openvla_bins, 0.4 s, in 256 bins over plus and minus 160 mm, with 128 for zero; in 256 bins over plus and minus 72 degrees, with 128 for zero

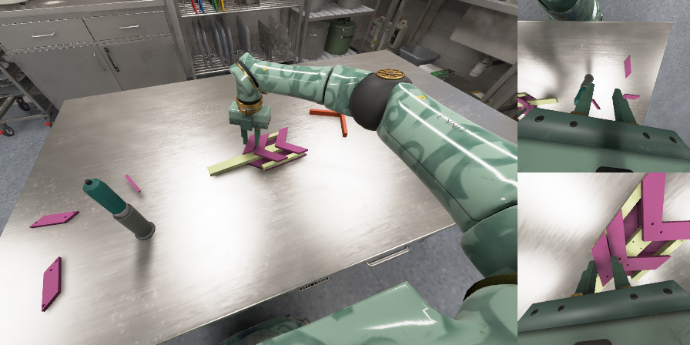R -24 -102 634, 0 62 78, 97 18 -15, 27. L -331 50 211, 0 62 79, -99 8 -6, 34. Base. Head -18 52. Camera 489, 0 -62 -79

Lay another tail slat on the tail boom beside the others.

128 130 129 128 128 128 0 128 128 128 128 128 128 79 128 128 128 128 128
